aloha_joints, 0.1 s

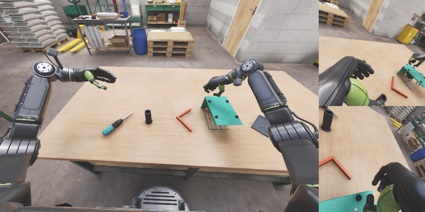R joints 62 37 -35 62 77 -82 -43, 612 -286 933, 0 0 -100, 60 80 0, 11, tips 17 29 106, 17 66 108, 7 43 74, -10 41 66, -21 39 59. L joints 46 47 -14 78 105 -79 19, 537 259 1057, -22 -84 -50, -97 25 1, 63, tips 15 -8 124, 21 -86 126, 4 -86 125, -12 -87 121, -27 -89 109. Torso joints 400. Base. Head 2 47. Camera 103 3 1368, 68 2 -73, 3 -100 0
[0.807, 0.813, -0.252, 1.369, 1.825, -1.385, 0.324, 0.66, 0.015, -0.008, 0.124, 0.021, -0.086, 0.126, 0.004, -0.086, 0.125, -0.012, -0.087, 0.121, -0.027, -0.089, 0.109, 1.079, 0.643, -0.610, 1.084, 1.340, -1.427, -0.754, 0.11, 0.017, 0.029, 0.106, 0.017, 0.066, 0.108, 0.007, 0.043, 0.074, -0.010, 0.041, 0.066, -0.021, 0.039, 0.059, 0.400, 0.000, 0.000, 0.000, 0.034, 0.819]

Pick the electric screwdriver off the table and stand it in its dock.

[0.889, 0.779, -0.304, 1.250, 1.831, -1.521, 0.155, 0.66, 0.015, -0.007, 0.124, 0.021, -0.086, 0.126, 0.004, -0.086, 0.125, -0.012, -0.087, 0.121, -0.027, -0.089, 0.109, 1.079, 0.643, -0.610, 1.083, 1.340, -1.428, -0.754, 0.11, 0.017, 0.029, 0.106, 0.017, 0.065, 0.108, 0.007, 0.043, 0.074, -0.010, 0.041, 0.066, -0.021, 0.039, 0.059, 0.400, 0.000, 0.000, 0.000, 0.035, 0.820]
